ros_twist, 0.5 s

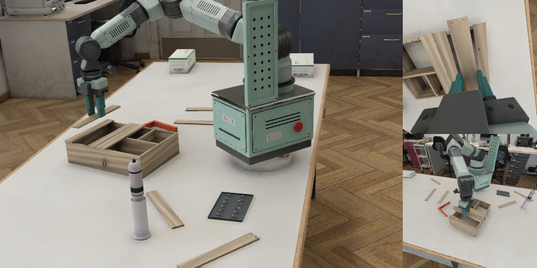R 381 417 154, 0 0 -100, 87 49 0, 34. Camera -1368 1002 772, 81 -46 -37, -51 -86 -5

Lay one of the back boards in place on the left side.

twist: {linear: {x: 0.013, y: -0.001, z: -0.088}, angular: {x: 0.00, y: 0.00, z: -0.01}}
gripper: {position: 0.027}
